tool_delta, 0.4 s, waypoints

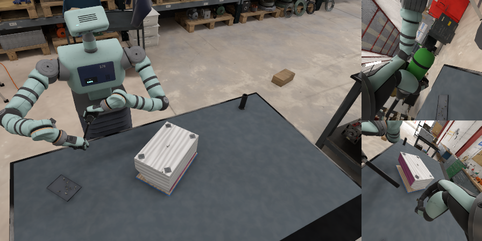R -390 855 694, -2 98 20, 100 0 7, 0, tips 15 34 89, 16 45 91, 6 38 53. L -421 887 901, -38 88 -28, 90 42 11, 0, tips 13 -35 103, 17 -40 103, 4 -38 102. Base. Camera 1151, 4 69 72, 100 -5 0

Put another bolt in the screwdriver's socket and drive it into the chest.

R526499505500500500500t501504498i501495497m500500500 L500504500491497503500t506482492i498521487m500502499 B500500500
